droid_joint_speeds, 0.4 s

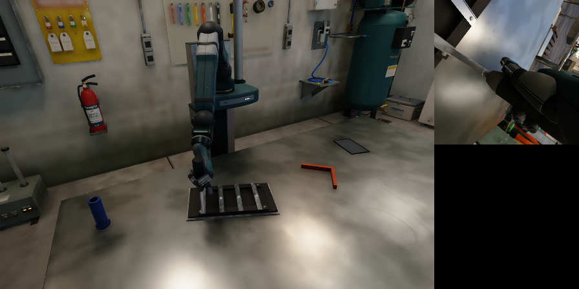R joints 32 50 91 -18 -87, 650 -411 157, 22 -85 -47, 87 39 -29, 0, tips 66 96 77, 21 32 73, 5 31 69. Torso joints 645. Base. Camera 1212 -543 600, -81 35 -47, 42 91 -5

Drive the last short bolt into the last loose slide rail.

[0.00, 0.00, 0.00, -0.01, 0.00, 1.00, 0.000, 0.000, 0.000, 0.000, 0.000, -0.003, 0.000, 0.000, 0.000, 0.000, 0.000, 0.000, 0.000]
